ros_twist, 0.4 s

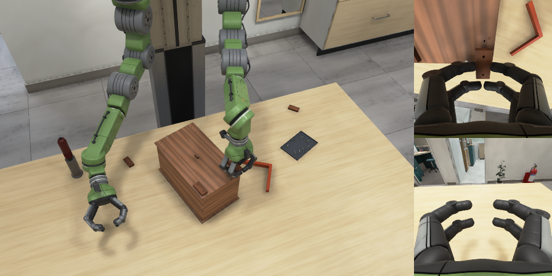R 710 -471 927, 97 0 -26, 0 -100 -1, 33, tips 18 -25 131, 18 24 130, -18 25 131, -18 -24 130. L 670 -3 972, 10 4 -99, -29 96 0, 19, tips 18 18 131, 18 -18 130, -18 -10 127, -18 9 127. Base. Camera 1302 -356 1988, -61 22 -76, 34 94 0

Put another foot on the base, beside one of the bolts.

right_twist: {linear: {x: 0.000, y: 0.000, z: 0.000}, angular: {x: 0.00, y: 0.00, z: 0.00}}
right_gripper: {position: 0.033}
right_thumb: {thumb_x: 0.000, thumb_y: 0.000, thumb_z: 0.000}
right_index: {index_x: 0.000, index_y: 0.000, index_z: 0.000}
right_middle: {middle_x: 0.000, middle_y: 0.000, middle_z: 0.000}
right_ring: {ring_x: 0.000, ring_y: 0.000, ring_z: 0.000}
left_twist: {linear: {x: -0.005, y: -0.001, z: -0.009}, angular: {x: 0.00, y: 0.00, z: 0.00}}
left_gripper: {position: 0.004}
left_thumb: {thumb_x: 0.000, thumb_y: 0.000, thumb_z: 0.000}
left_index: {index_x: 0.000, index_y: 0.000, index_z: 0.000}
left_middle: {middle_x: 0.000, middle_y: 0.000, middle_z: 0.000}
left_ring: {ring_x: 0.000, ring_y: 0.000, ring_z: 0.000}
cmd_vel: {linear: {x: 0.000, y: 0.000}, angular: {z: 0.000}}
